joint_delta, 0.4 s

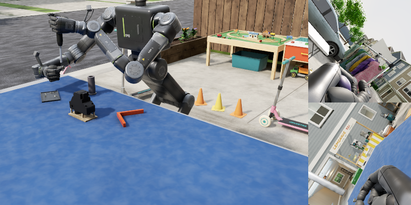R joints 37 33 -34 68 143 -74 1, 474 -118 942, -56 80 20, 82 57 0, 0, tips 18 40 106, 19 53 108, 7 44 69, -10 41 61, -22 40 56. L joints 52 -1 -50 109 -10 -47 130, 489 -179 1192, 25 -96 15, -96 -26 -13, 0, tips 36 -63 103, 20 -36 70, 6 -34 69, -9 -31 65, -22 -31 61. Torso joints 271. Base. Camera 1397 1328 1423, -69 -62 -38, -66 75 0

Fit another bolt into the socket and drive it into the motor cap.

R500500500501500501500500t500500500i500499499m500500500l500500499 L502501484489501496493500t499498499i501490485m500490492r499489489l500491489 B500500500
